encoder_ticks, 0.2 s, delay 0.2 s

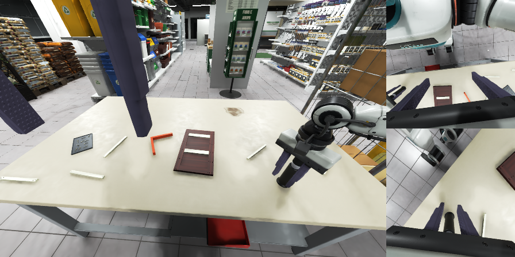R joints 108 61 -111 111 -83 83 -73, 422 -298 119, 0 0 -100, 86 51 0, 39. L joints 134 34 -75 102 -41 115 -95, 273 134 443, 0 0 -100, 0 100 0, 128. Torso joints 304. Base. Head 2 38. Camera 156 2 526, 79 4 -61, 4 -100 0
3282,2747,786,3314,1101,2988,1221,39,3577,2433,1192,3208,1585,3359,971,128,304,0,0,2048,2076,2475

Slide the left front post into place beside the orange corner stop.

3260,2657,804,3263,1112,2972,1201,39,3607,2484,1177,3243,1614,3362,1018,128,304,0,0,2156,2076,2475
